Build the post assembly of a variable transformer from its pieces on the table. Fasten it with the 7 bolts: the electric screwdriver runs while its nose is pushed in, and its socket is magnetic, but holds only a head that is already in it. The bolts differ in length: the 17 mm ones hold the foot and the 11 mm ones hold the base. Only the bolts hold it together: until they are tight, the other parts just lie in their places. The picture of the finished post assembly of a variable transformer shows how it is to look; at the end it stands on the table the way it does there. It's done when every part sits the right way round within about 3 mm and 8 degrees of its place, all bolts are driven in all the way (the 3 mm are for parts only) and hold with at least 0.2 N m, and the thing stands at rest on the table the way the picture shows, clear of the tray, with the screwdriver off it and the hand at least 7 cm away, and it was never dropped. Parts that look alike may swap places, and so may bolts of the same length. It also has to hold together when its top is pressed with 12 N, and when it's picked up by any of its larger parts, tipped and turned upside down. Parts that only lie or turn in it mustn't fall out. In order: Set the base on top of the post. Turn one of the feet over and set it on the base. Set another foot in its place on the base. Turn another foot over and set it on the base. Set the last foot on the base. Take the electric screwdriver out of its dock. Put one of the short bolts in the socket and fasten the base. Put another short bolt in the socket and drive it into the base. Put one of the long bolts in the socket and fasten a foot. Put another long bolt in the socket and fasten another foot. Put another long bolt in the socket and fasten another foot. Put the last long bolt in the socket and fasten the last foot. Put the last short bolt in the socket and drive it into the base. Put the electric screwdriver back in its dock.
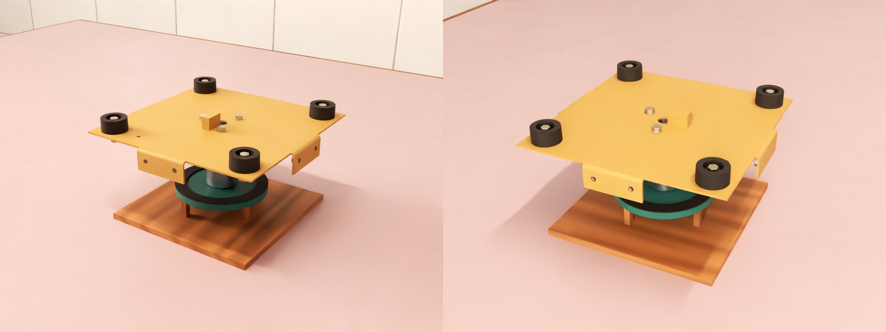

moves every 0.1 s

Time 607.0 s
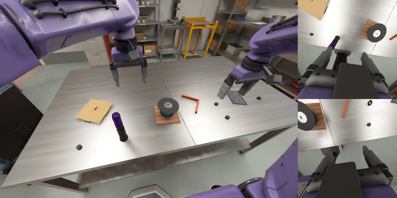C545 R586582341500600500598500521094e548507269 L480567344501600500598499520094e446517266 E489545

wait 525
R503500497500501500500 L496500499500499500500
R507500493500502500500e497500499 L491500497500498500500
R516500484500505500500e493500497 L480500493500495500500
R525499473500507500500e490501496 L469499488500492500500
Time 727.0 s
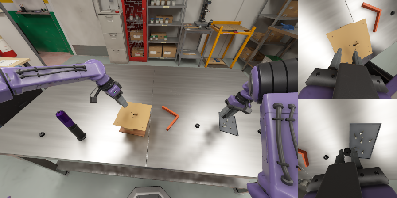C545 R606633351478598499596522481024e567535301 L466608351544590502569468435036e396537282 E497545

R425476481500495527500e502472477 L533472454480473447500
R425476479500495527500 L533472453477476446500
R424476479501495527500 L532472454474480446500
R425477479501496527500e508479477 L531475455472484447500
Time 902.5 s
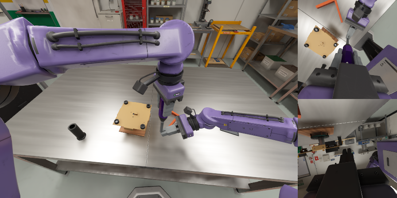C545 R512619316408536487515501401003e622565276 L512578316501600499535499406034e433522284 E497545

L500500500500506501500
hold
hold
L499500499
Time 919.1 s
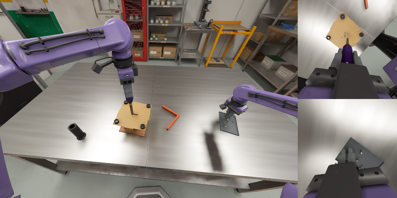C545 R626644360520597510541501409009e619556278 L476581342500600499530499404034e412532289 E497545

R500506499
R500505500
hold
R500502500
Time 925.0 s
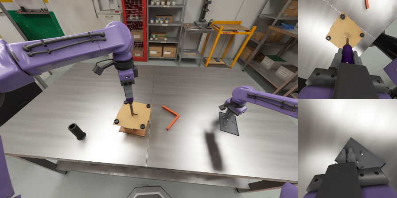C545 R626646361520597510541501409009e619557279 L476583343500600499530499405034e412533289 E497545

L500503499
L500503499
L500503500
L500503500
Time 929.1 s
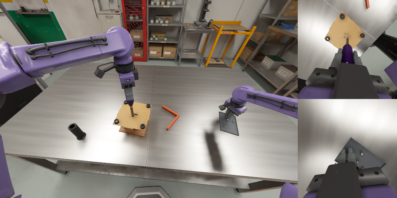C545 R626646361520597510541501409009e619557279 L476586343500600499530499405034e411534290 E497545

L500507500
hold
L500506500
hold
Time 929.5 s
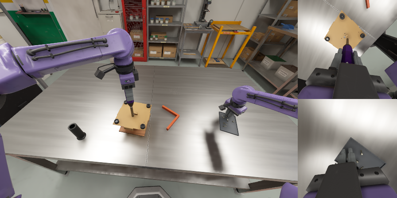C545 R626646361520597510541501409009e619557279 L476587343500600499530499404034e411534290 E497545

hold
hold
L500504500
L500505500
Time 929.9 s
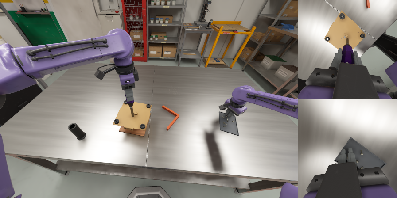C545 R626646361520597510541501409009e619557279 L476587343500600499530499405034e411534290 E497545

hold
hold
hold
hold
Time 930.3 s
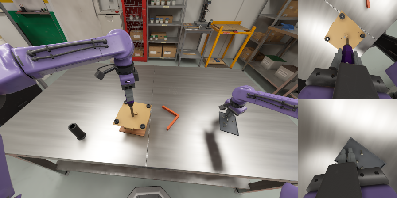C545 R626646361520597510541501409009e619557279 L476587343500600499530499405034e411534290 E497545

hold
L500504500
L500505500
hold
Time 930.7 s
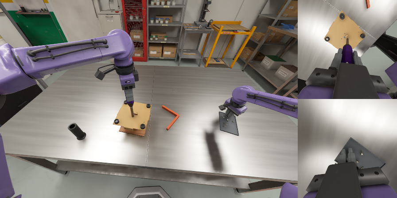C545 R626646361520597510541501409009e619557279 L476587343500600499530499405034e411534290 E497545

L500505500
hold
L500505500
hold
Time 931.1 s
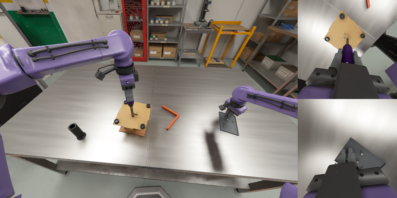C545 R626646361520597510541501409009e619557279 L476587343500600499530499405034e411534290 E497545

hold
L500505500
hold
hold
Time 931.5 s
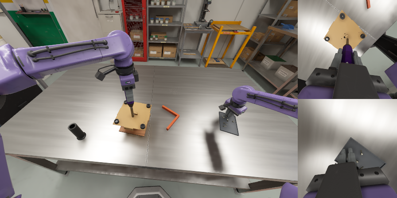C545 R626646361520597510541501409009e619557279 L476588343500600499531499405034e411534290 E497545

hold
hold
hold
hold
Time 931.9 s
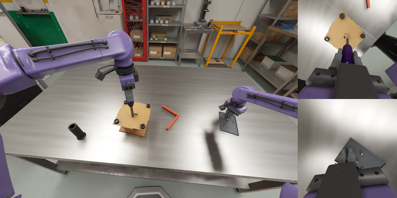C545 R626646361520597510541501409009e619557279 L476588343500600499530499405034e411534290 E497545

hold
hold
hold
hold
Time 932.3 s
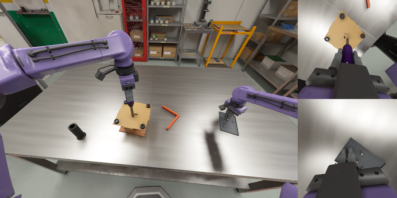C545 R626646361520597510541501409009e619557279 L476588343500600499530499405034e411534290 E497545

hold
hold
hold
hold
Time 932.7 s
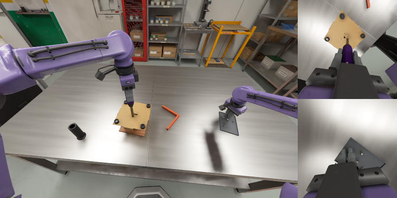C545 R626646361520597510541501409009e619557279 L476588343500600499530499405034e411534290 E497545

hold
hold
hold
hold
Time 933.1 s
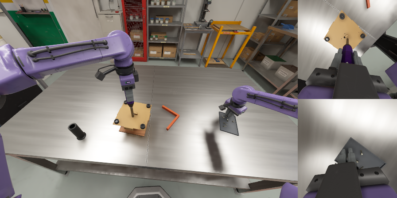C545 R626646361520597510541501409009e619557279 L476588343500600499530499405034e411534290 E497545

hold
hold
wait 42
R500500501500500500491
hold
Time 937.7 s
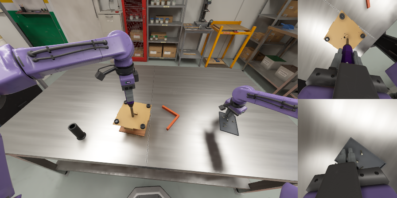C545 R626646361520597510541501409007e619557279 L476588343500600499530499405034e411534290 E497545

R500497501 L500502501
R500492500 L500497500500501499500
R493485497499500502500 L500490500
R483479493499501506500 L500484500500500499500
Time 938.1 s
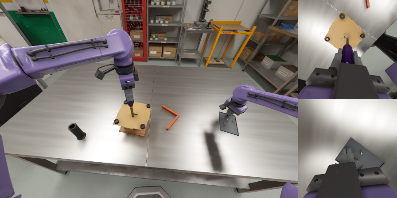C545 R626644361520598510541501409003e619556278 L476587343500600499529499404034e411534289 E497545

R466475487498502512500 L506477496500494500500
R449475480497503518500e509497481 L515467488501484500500
R437477475496504522500 L527464478501472500500e523473484
R430481471495504525500 L540464468501460500500
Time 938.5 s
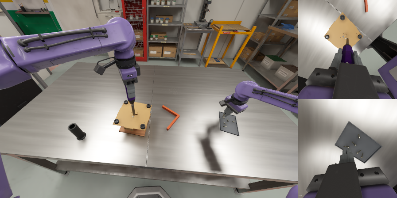C545 R613636356506600507538505408003e622555272 L480579340501600499541499409034e415529286 E497545

R427484470494504526500 L549469462500450500500
R425486470494504526500e509508484 L554475458500443500500e545464469
R425487469493504526500 L555481456500441500500
R424488469493505527500 L555487457500441500500
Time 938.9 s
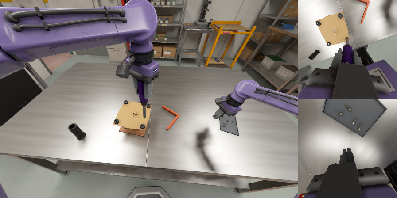C545 R591632347480598502532509406003e624556267 L495570329501600500583499444034e427518278 E497545

R425487469493505527500e508514489 L550495461500446500500
R425486470493504526500 L543504468500454499500
R425485470493504526500 L532510477500466499500e527493484
R424485471492504526500 L519512485500478499500
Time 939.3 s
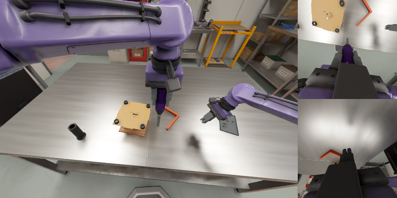C545 R568628338454589497525510404003e626560264 L509570319501600500600499493034e440512269 E497545

R425486472492504526500 L509510492e504501501
R426486472492503525500 L503506496
R427486472492503525500e500508505
R428486471492503524500
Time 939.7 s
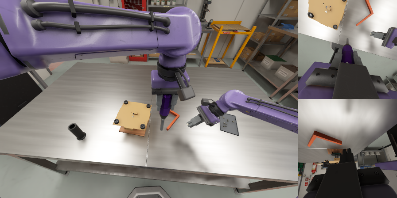C545 R546623329433573492520507402003e626562265 L512573316501600500600499503034e442512268 E497545

R429487471492503523500
R430488472492503522500
R436490476493502519500
R444492481494502516500
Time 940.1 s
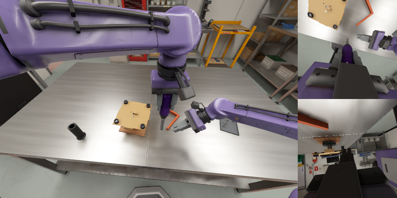C545 R524619320418555488516503401003e625561270 L512573316501600500600499503034e441512269 E497545

R456494486496502512500
R468497490497501508500
R480499494
hold
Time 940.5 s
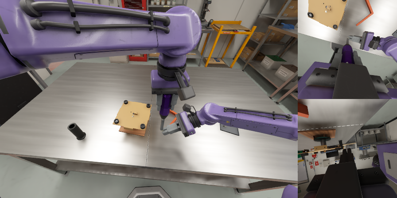C545 R513618317412546487515501401003e622561275 L512573316501600500600499503034e441512269 E497545

R495500498
hold
hold
hold
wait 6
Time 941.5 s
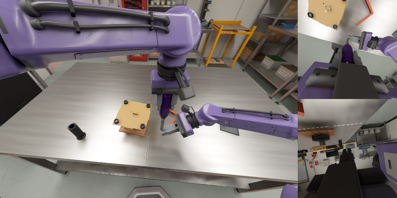C545 R512618316412546487515501401003e622561276 L512573316501600500600499503034e441512269 E497545

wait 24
L499500500
L499501500
L498503500
L498504499
R500499500 L499505499
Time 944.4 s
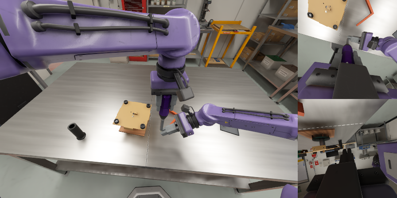C545 R512618316412546487515501401003e622561276 L511574317501600500600499503034e441512269 E497545

L499505499
L500505500
L500504500
L500503500500503500500
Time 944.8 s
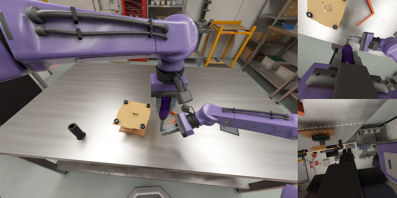C545 R512618316412546487515501401003e622561276 L511576317501600500600499503034e441512269 E497545

L500501500500510500500
L500500499500517500500
L500500499500522500500
L500500499500525500500
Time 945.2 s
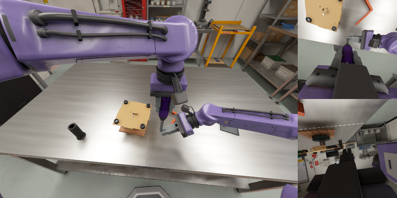C545 R512618316412546487515500401003e621561276 L511576316501600500599499489034e440513270 E497545

L500500500500526500500
L499500500499526500500e491507515
Re502504499 L499500500499526500500
L499500500499526500500
